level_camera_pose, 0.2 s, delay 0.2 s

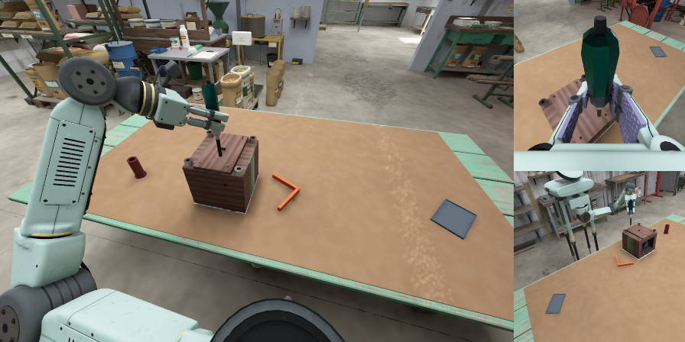R -104 237 450, 70 51 51, 58 1 -81, 29. Base. Head 14 43. Camera 592, 0 68 73, 100 0 0
R474559362570551551558501419029 B500500500 E500500

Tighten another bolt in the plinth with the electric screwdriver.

R480559361570551550558501419000 E499500
